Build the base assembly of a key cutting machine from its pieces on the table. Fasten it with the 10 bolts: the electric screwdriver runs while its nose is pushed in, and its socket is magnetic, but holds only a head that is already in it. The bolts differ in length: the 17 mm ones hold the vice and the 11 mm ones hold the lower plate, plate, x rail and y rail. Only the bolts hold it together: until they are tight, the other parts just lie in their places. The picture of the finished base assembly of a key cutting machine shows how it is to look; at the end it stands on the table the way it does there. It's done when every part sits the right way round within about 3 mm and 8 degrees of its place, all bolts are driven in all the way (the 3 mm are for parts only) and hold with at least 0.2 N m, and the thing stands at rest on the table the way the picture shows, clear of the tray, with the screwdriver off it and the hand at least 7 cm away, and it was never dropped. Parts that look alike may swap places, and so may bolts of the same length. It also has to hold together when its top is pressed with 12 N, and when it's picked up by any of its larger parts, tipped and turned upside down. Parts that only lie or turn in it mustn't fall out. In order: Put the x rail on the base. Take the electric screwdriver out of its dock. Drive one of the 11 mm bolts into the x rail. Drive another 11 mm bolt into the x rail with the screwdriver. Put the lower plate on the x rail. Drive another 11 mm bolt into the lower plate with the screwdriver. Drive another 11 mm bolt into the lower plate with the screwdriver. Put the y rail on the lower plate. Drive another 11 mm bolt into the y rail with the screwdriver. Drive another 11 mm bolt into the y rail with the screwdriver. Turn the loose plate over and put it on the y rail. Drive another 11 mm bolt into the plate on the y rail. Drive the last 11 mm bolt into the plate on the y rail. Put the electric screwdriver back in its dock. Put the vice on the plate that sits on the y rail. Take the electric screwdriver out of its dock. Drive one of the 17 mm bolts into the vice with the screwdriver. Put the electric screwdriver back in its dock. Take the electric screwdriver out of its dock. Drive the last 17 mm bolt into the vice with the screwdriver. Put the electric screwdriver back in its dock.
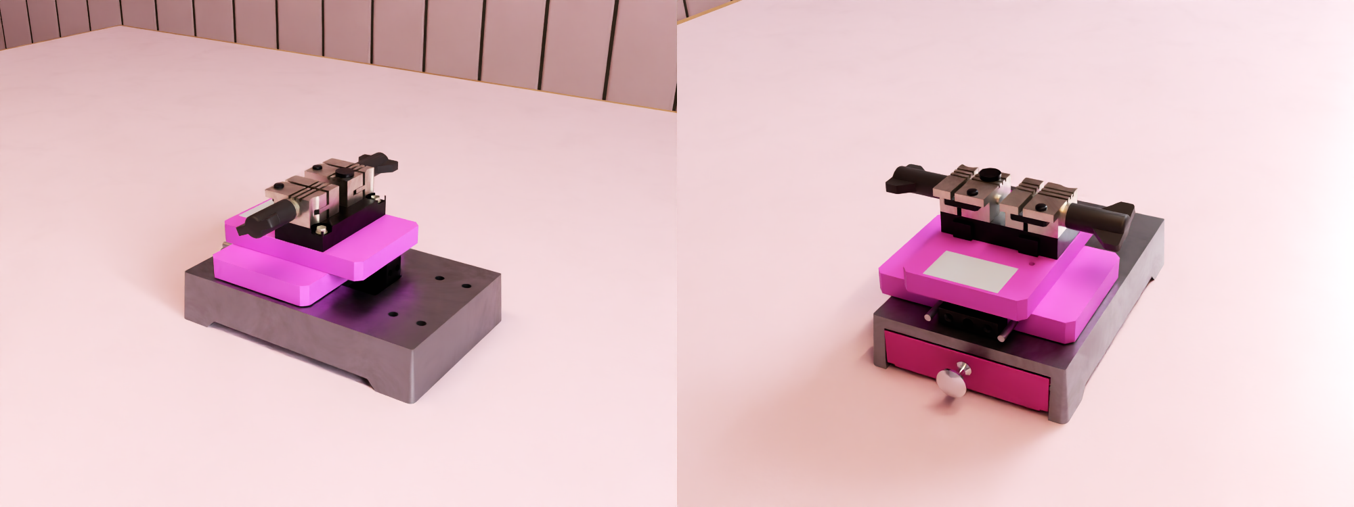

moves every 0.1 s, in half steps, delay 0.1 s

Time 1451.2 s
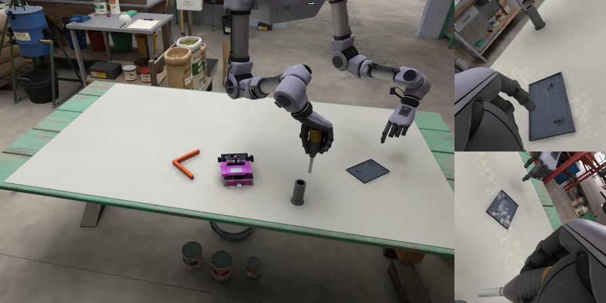C536 R572652468510596476592500539026t515522624i522564625m505562626r488556622l470557609e511628535 L664680529499600502564499577043t515493621i524413624m505457574r489460566l473462560e628625603

R543490519488460468500 L489520488498494499500t500490492i499509490
R534490515488468474500 L487518489498494500500t500490497i499509495
R527492510492478481500 L487520489500494500500t500490499i499510498
R516496507495488489500 L487520489500494498500t500489500i499510500
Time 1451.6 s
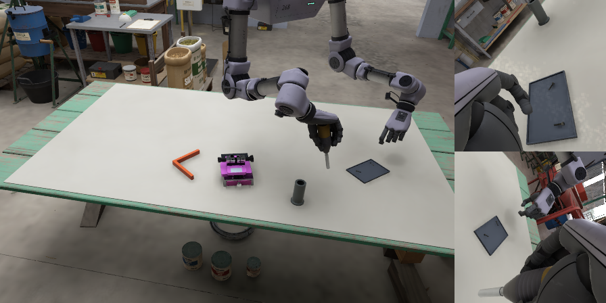C536 R582650472538589474576486563026t515522624i522564625m505562626r488556622l470557609e508628533 L661684527499600501561499580025t515481609i523425610m505457574r489460566l473462560e625626601

L487520487500494498500t500491500i499511500
L487522489500494500500i499510500
L489520488498494500500t500497500i499505500
L487518489498494499500t500497500i500504500
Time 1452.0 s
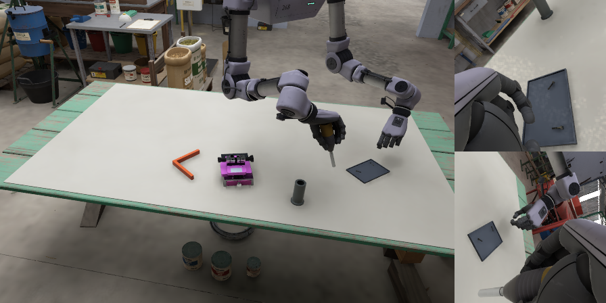C536 R584649473544586475572483568026t515522624i522564625m505562626r488556622l470557609e508627533 L658689525499600502557499582007t515469609i522438610m505457574r489460566l473462560e621626599

L487520489500494498500t500505499i500503499
L487520489500494500500t501497496i499510495m500500498r500500498l500500498
L489520488500494500500t502487492i499515490m500500497r500500497
L491520490500494498500t503482491i499516489m500500497r500500497l500500497
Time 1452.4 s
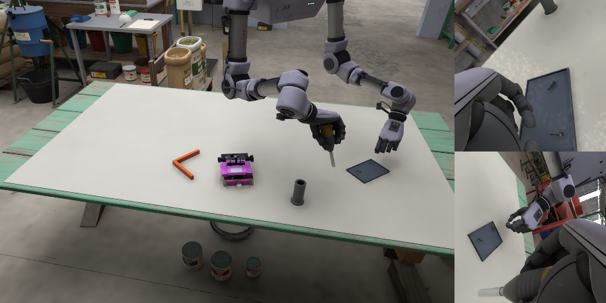C536 R584649473544586475572483568026t515522624i522564625m505562626r488556622l470557609e508627533 L656693522500600501553499585004t516470608i522444608m505457574r489460566l473462559e618627597

L490518490t499501503i500492504m500500502r500500502l500500501
L490516490498496500500t499503503i501491505l500500502
L492510494t499504504
L495506497500498500500
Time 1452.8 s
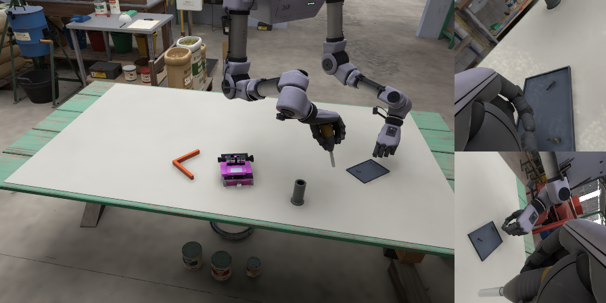C536 R584649473544586475572483568026t515522624i522564625m505562626r488556622l470557609e508627533 L653697520500600500550500587000t516463606i522446608m505457573r489460566l473462558e616627595

L498502499
hold
hold
hold
hold
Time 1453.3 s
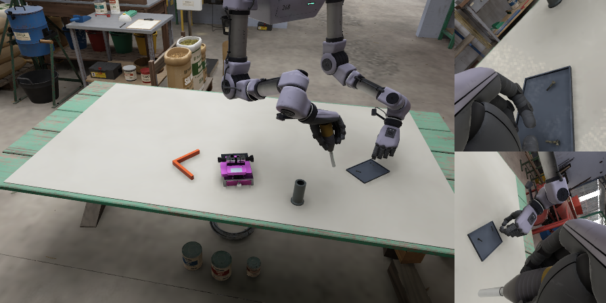C536 R584649473544586475572483568026t515522624i522564625m505562626r488556622l470557609e508627533 L653698519500600500549500587001t515465608i522442609m505457574r489460566l473462559e615627595

hold
hold
hold
Rt504539485
hold
hold
hold
hold
Rt505539485
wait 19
L500504500500502500500
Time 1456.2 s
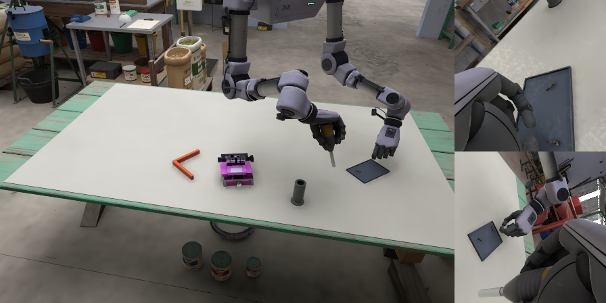C536 R584649473544586475572483568026t515522624i522564625m505562626r488556622l470557609e508627533 L653698519500600500549500587001t515465608i522442609m505457574r489460566l473462559e615627595

L498510500501506498500
L496520501501510498500
L493528504503514497500
L495532503503516497500
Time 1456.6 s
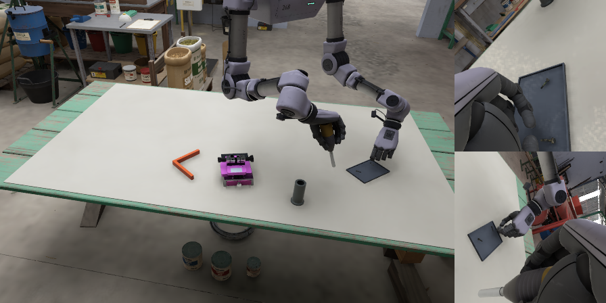C536 R584649473544586475572483568026t515522624i522564625m505562626r488556622l470557609e508627533 L652701520501600501554498584001t515465608i522442609m505457574r489460566l473462559e616626594

L496530501503514497500
L498524500
Rt506539485 L500518500
L502510501500502500500
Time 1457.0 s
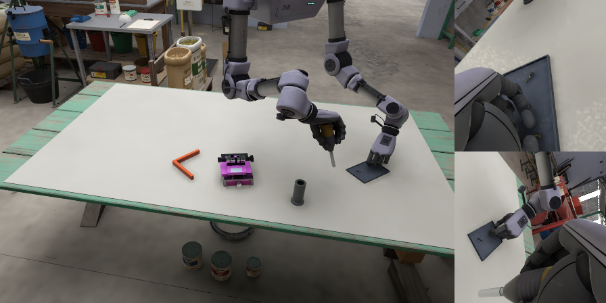C536 R584649473544586475572483568026t515522624i522564625m505562626r488556622l470557609e508627533 L651707520503600503560496580001t515465608i522442609m505457574r489460566l473462559e617626589

L502506501
Rt505539485 L502502500500500500500
hold
hold
L500500500
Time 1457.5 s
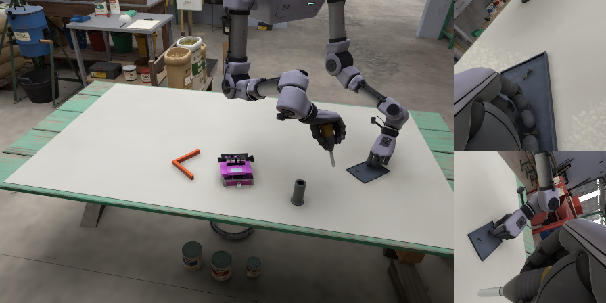C536 R584649473544586475572483568026t515522624i522564625m505562626r488556622l470557609e508627533 L652708521503600503561496579001t515465608i522442609m505457574r489460566l473462559e618625589

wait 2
Rt504539485
L500502500
Lt500497500i500502500
L500504500i500501500
Lt501495499i500503499m500500497r500500497l500500498
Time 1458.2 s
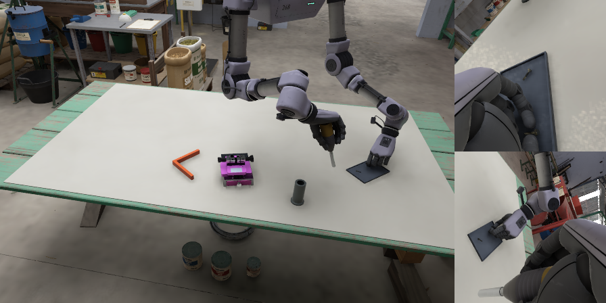C536 R584649473544586475572483568026t515522624i522564625m505562626r488556622l470557609e508627533 L652709520503600503561496579000t515464608i522443609m505457574r489460566l473462559e618625589

Li500503499
L500502500m500500497r500500497l500500497
Lt500498499m500500497r500500497
Li500501500m500500497r500500497l500500498
